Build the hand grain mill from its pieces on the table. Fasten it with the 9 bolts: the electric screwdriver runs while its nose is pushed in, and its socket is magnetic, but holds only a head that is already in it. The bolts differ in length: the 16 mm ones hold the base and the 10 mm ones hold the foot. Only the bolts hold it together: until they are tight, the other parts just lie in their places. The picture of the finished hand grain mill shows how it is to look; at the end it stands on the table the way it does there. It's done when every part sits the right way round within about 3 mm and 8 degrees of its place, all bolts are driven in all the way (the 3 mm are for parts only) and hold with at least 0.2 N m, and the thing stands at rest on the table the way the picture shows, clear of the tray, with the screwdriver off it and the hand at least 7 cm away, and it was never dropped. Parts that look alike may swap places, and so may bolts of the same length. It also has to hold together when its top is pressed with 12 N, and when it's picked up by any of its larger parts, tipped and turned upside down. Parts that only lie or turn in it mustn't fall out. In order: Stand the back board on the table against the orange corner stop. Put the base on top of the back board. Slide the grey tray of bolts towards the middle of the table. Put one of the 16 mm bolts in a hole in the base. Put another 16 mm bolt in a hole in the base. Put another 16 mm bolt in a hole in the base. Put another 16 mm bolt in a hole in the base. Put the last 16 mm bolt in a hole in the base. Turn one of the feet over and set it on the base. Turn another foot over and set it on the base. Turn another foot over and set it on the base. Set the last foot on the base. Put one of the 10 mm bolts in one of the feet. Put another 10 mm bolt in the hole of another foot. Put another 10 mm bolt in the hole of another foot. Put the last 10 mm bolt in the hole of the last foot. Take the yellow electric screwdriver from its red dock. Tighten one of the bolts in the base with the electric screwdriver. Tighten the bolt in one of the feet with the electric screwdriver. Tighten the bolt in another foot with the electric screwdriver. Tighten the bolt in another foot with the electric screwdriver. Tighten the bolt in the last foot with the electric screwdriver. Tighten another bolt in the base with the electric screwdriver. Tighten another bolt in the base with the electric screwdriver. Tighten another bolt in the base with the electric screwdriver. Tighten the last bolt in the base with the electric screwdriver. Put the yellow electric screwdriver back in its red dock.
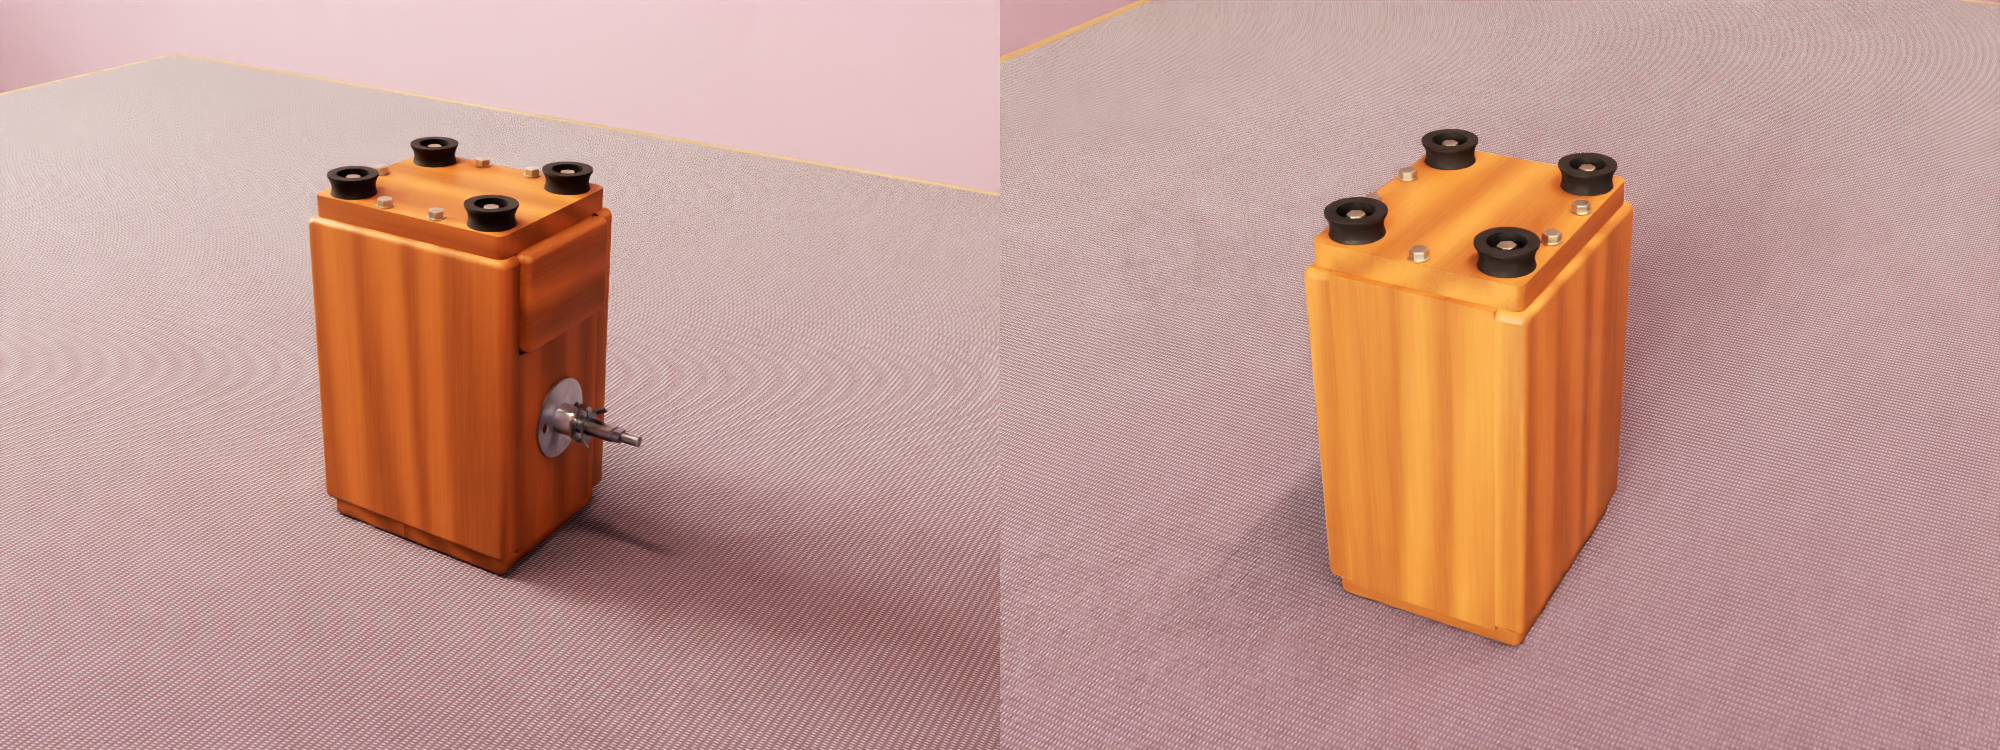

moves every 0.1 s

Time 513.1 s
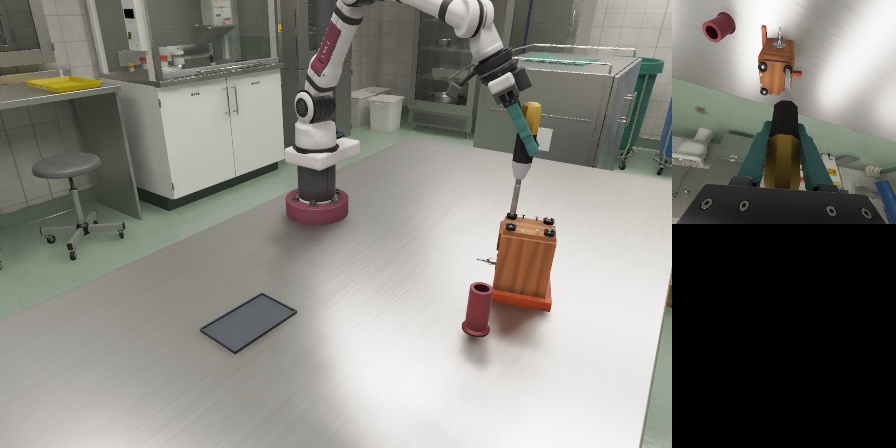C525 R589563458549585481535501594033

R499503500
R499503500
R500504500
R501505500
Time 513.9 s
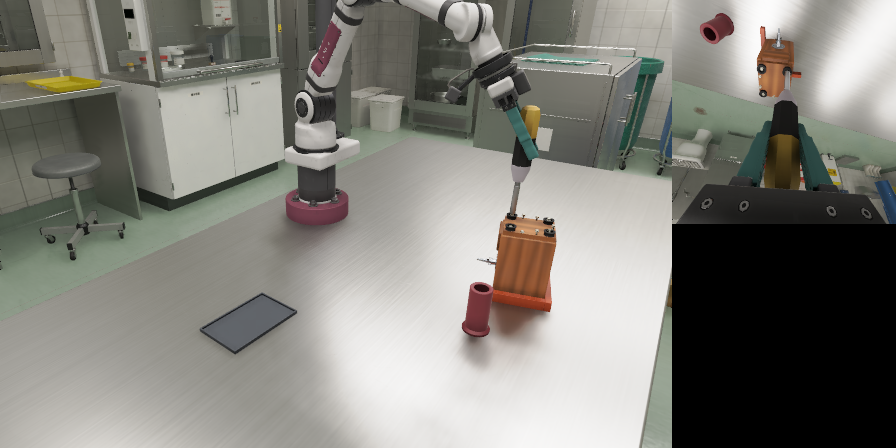C525 R589564458549585481535500594033

hold
hold
R501504500
R500501500
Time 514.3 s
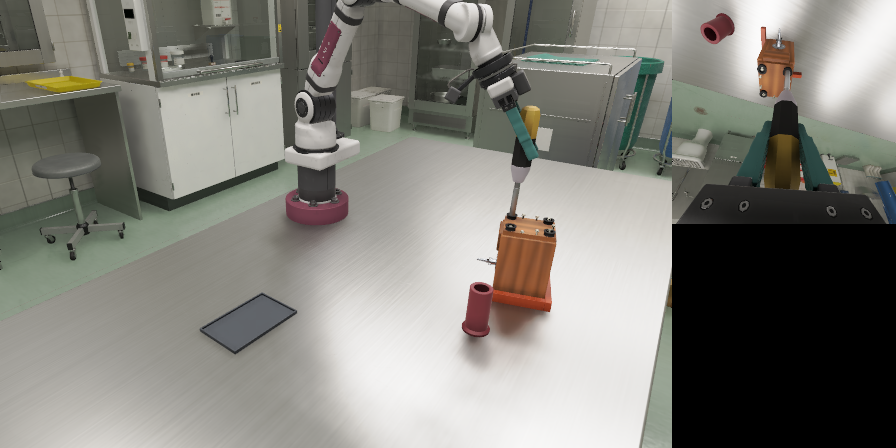C525 R589564458549585481535500594033

R500499500
R500499500
R500499500
hold
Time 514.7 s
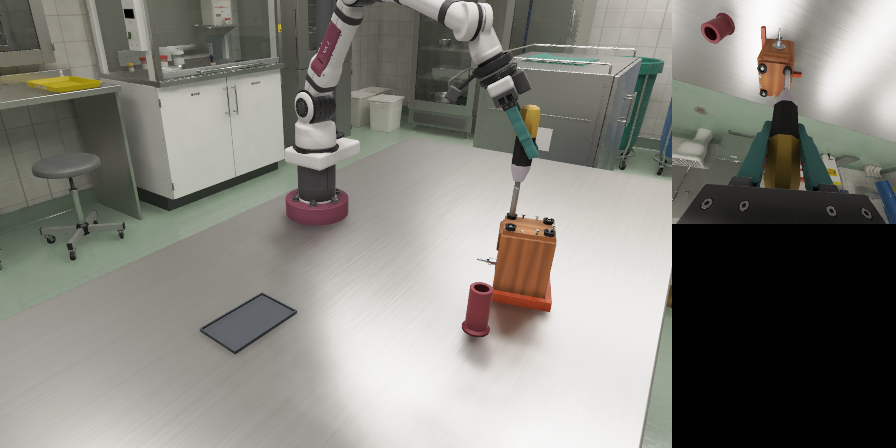C525 R589564458549585481535501594033

hold
hold
hold
hold
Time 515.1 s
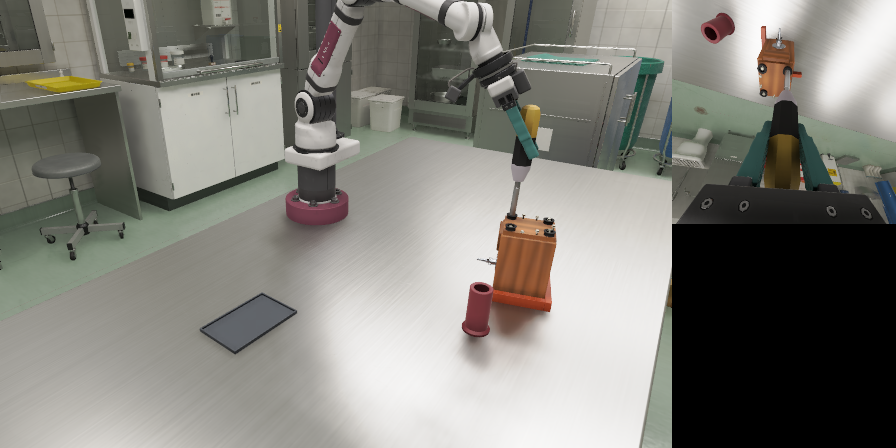C525 R589564458549585481535501594033

hold
hold
hold
hold
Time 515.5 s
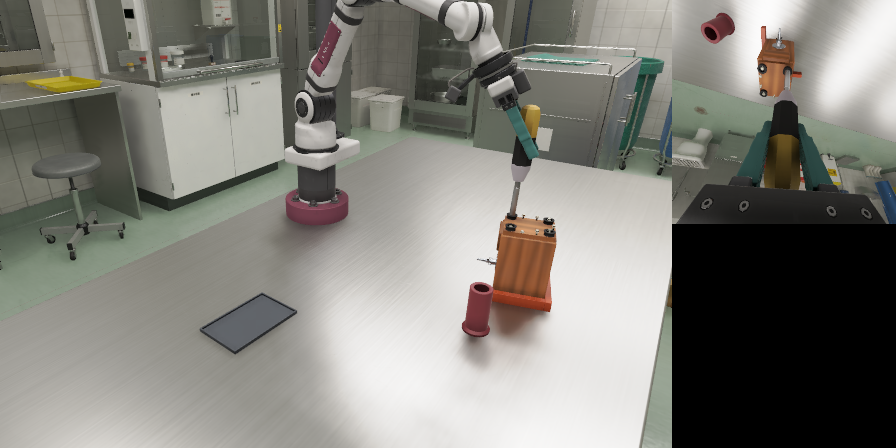C525 R589564458549585481535501594033

hold
hold
hold
hold
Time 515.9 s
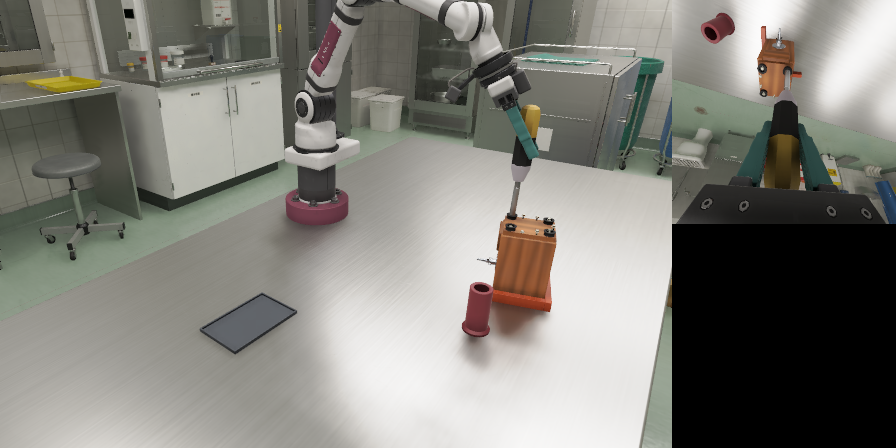C525 R589564458549585481535501594033

hold
hold
hold
R500501500
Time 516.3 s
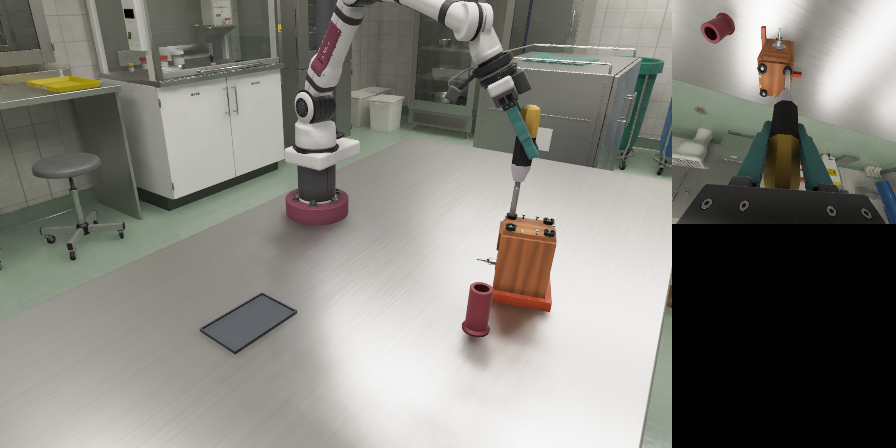C525 R589564458549585481535501594033

R500502500
R500505499
R501507499
R502508499
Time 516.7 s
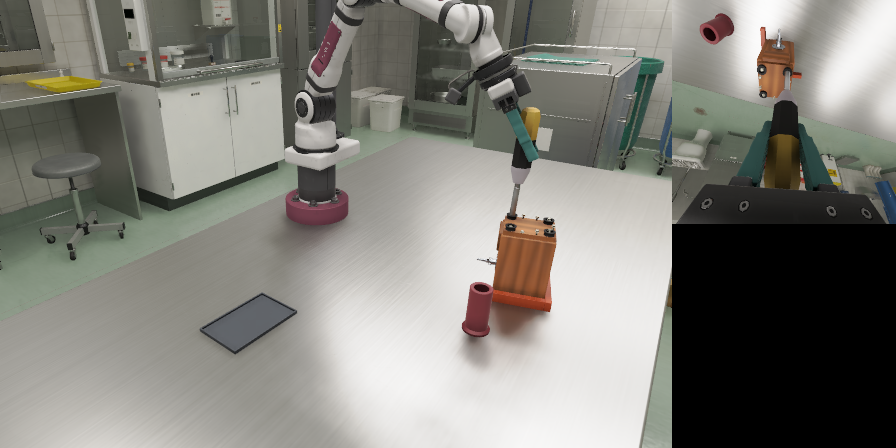C525 R589565458549585482535500594033

R502508499
hold
R501509500
hold
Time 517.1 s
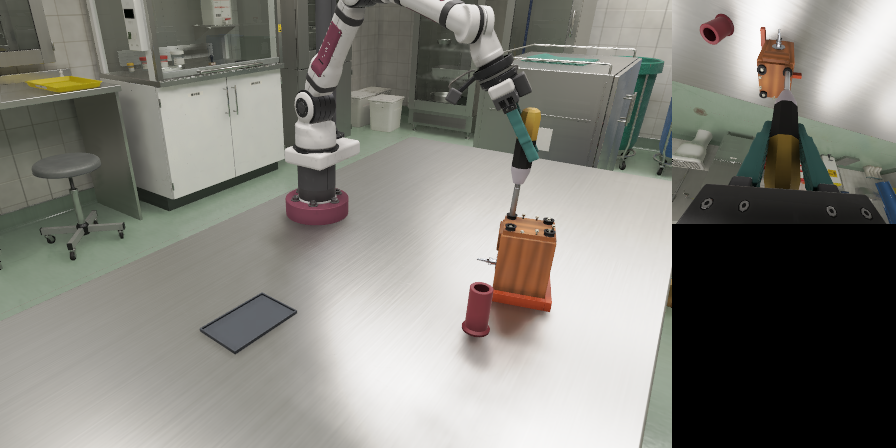C525 R589565458549585481535500594033

R502509500
hold
hold
R501509500
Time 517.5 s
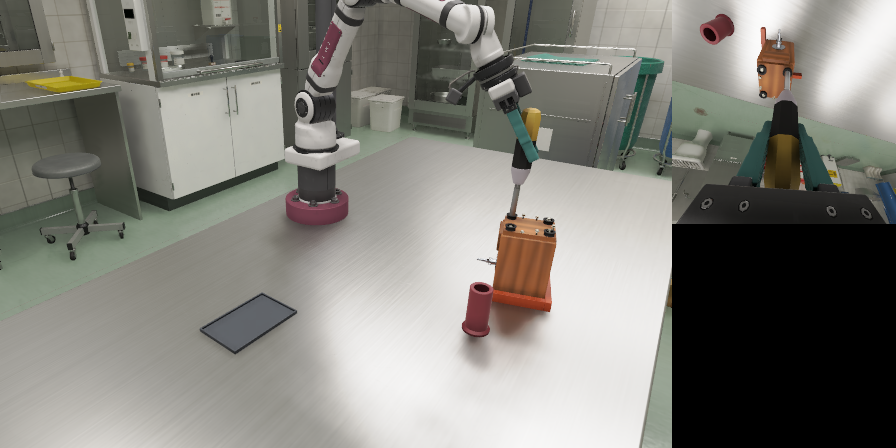C525 R590565458548586481535501594033

hold
hold
R502509500
hold
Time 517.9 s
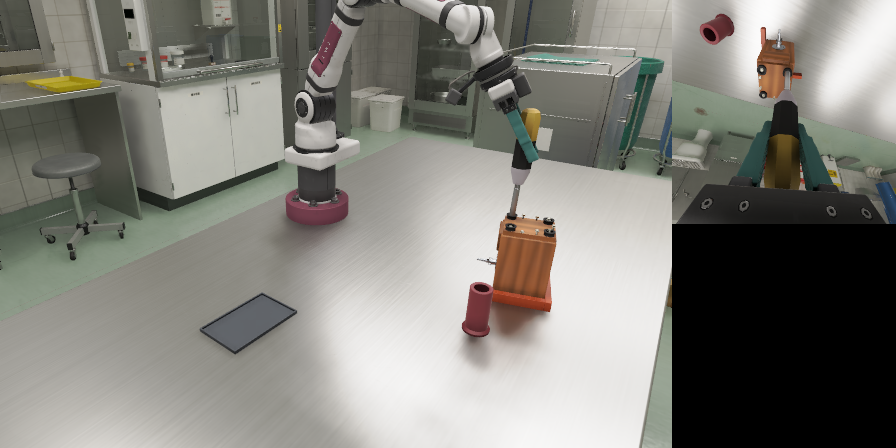C525 R590565458548585481535501594033

R501509500
hold
hold
hold
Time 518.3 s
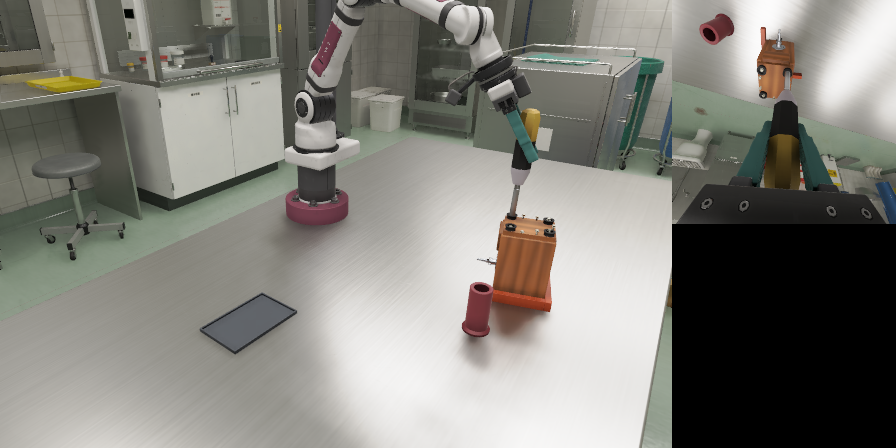C525 R589566458549585481535501594033

R502509500
hold
hold
hold
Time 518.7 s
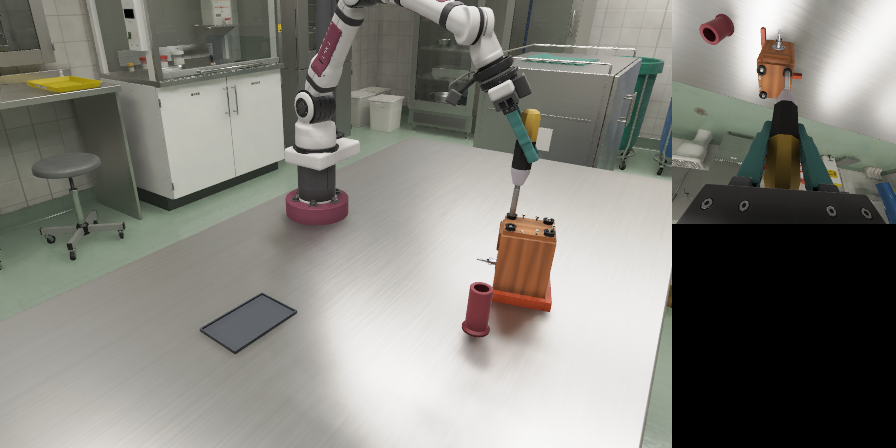C525 R590566458548585481535501594033

hold
hold
hold
hold
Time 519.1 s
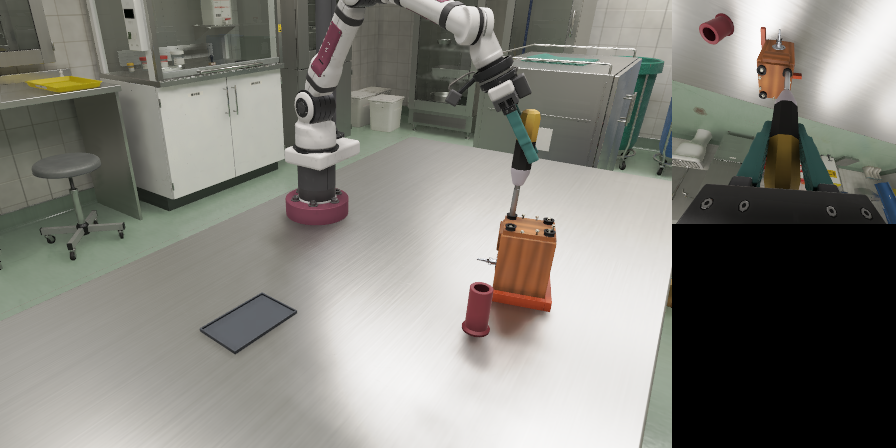C525 R590566458549585481535501594033

hold
hold
hold
hold
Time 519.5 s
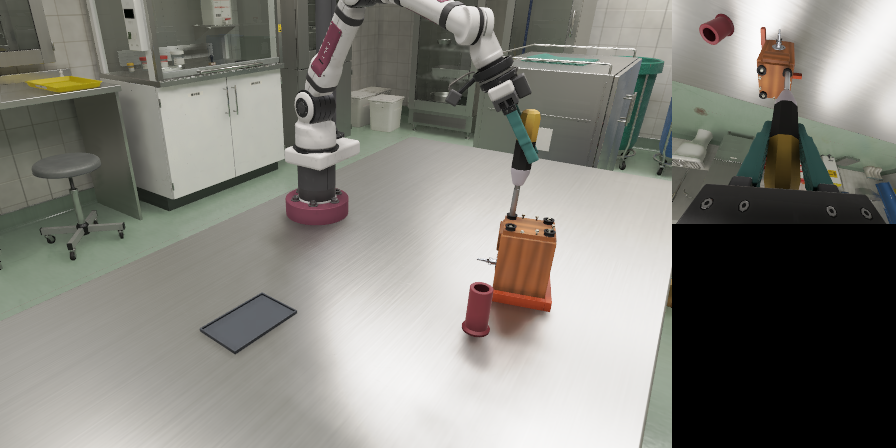C525 R590566458548585481535501594033

hold
hold
hold
hold
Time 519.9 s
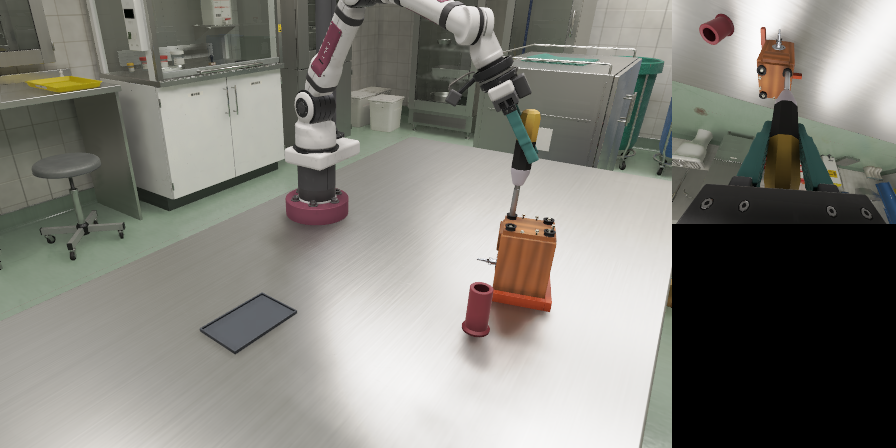C525 R590566458548585481535501594033

hold
hold
hold
hold
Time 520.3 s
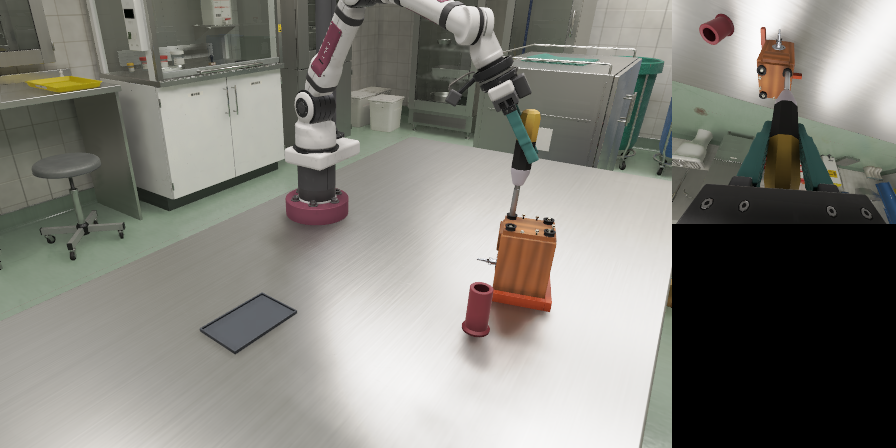C525 R590566458548585481535501594033

hold
hold
hold
hold
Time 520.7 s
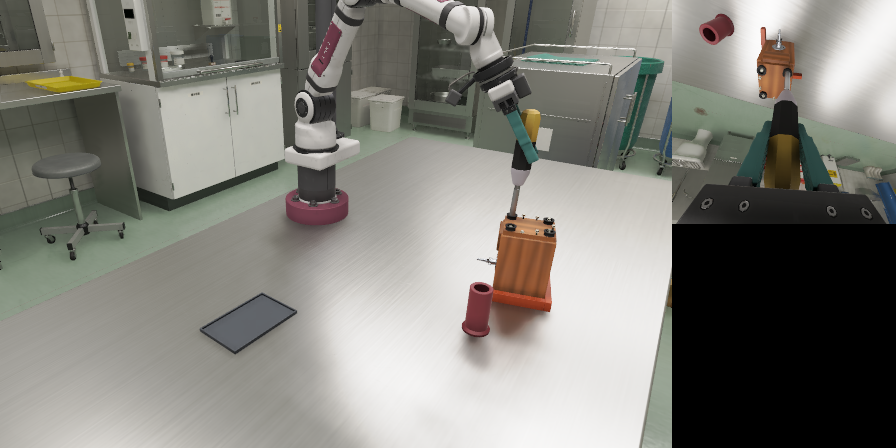C525 R590566458548585481535501594033

hold
hold
hold
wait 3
R501507500
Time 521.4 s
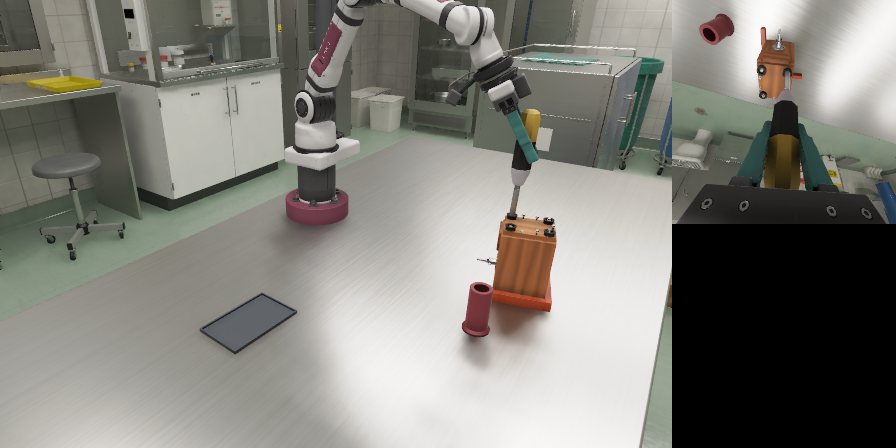C525 R590566458548585481535501594033

R501506500
R500503500
R500500500
R500498500
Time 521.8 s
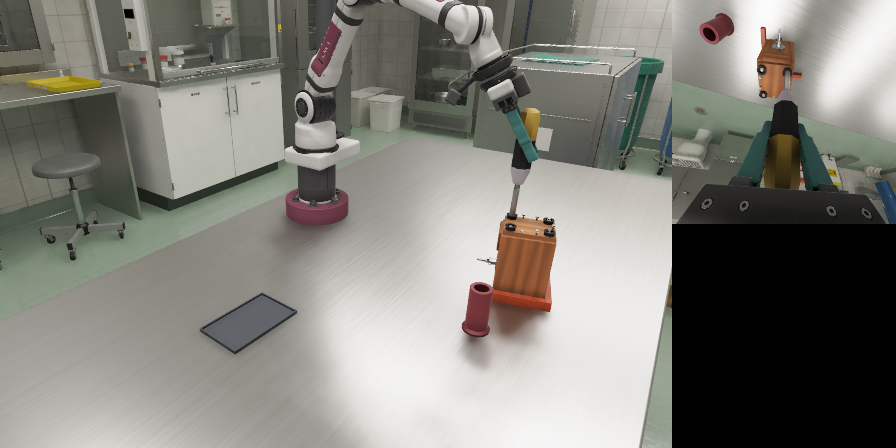C525 R589565458549585481535500594033

R500498500
R500498500
R500497500
R500495501
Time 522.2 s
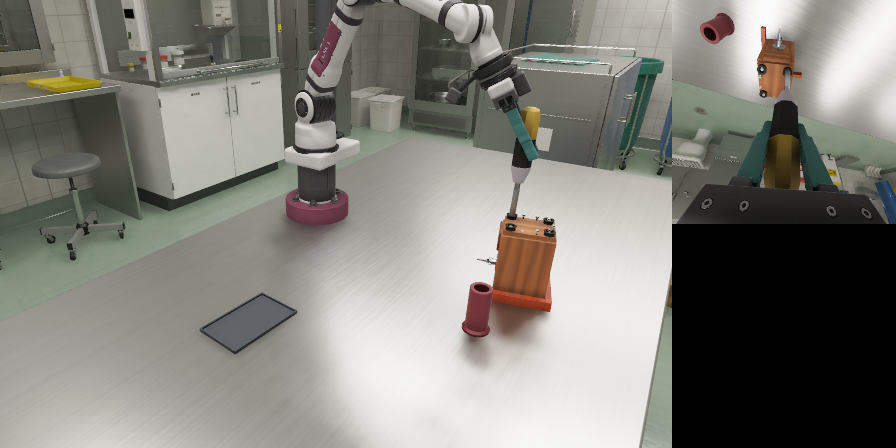C525 R589564458549585481535501594033

R500493501
R500492500
R500492500
R500492500
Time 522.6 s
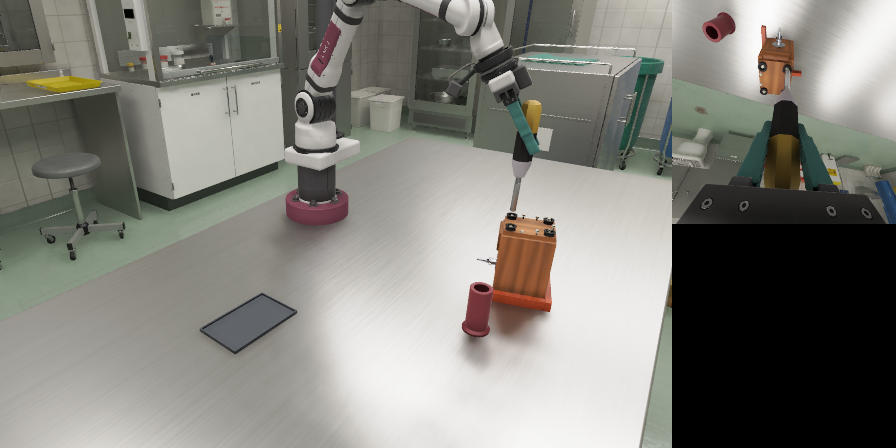C525 R589561459549585481535500594033

R500491498
R503492494
R508494487
R512495479
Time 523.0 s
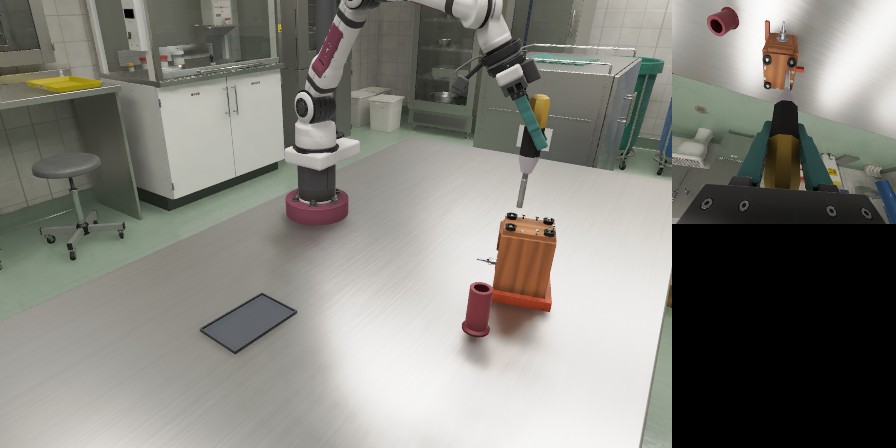C525 R592559455549585482535500594033

R515496472
R517497469
R516497472
R512497479
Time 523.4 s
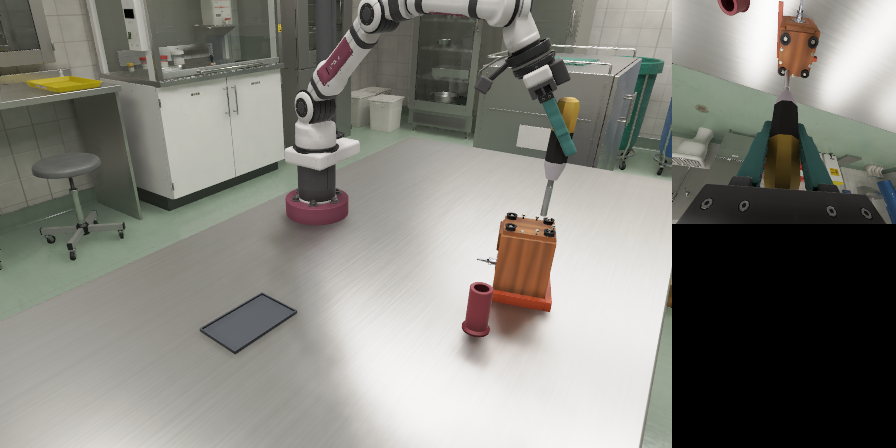C525 R598558443548586482535500594033

R507498487
R503498494
hold
hold
hold
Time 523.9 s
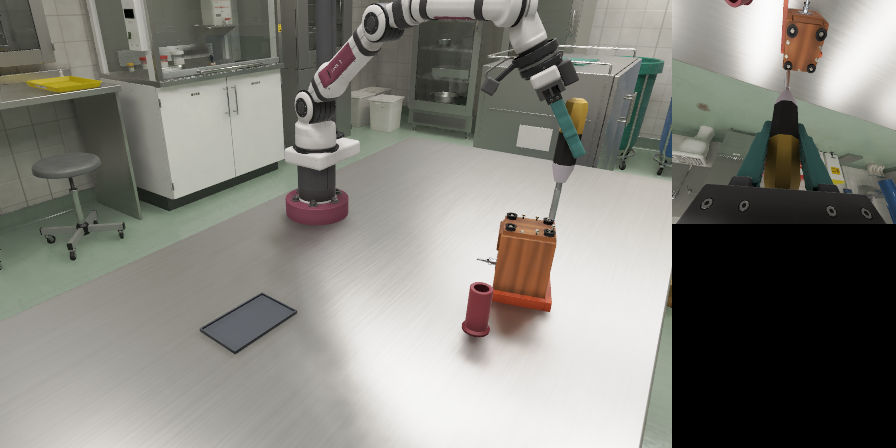C525 R600557440549585481535500594033

hold
R500499500
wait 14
R500502501
R500505501
R500506501
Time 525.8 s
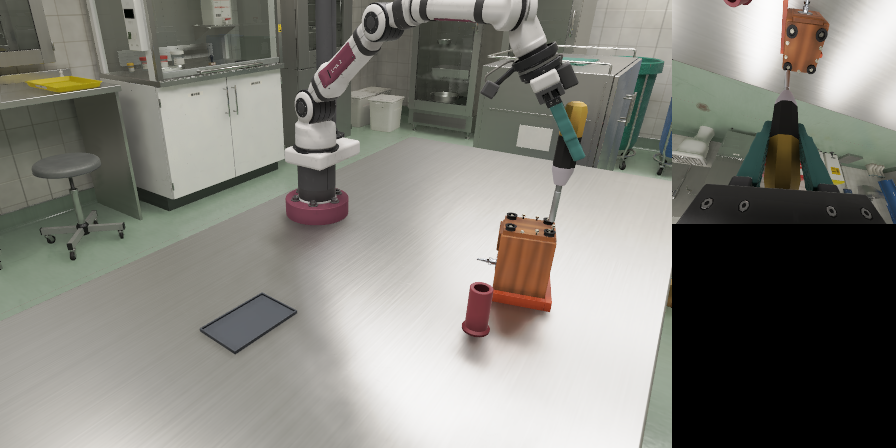C525 R600559440549585481535500594033

R500507501
R500506500
R500505500
R500503500
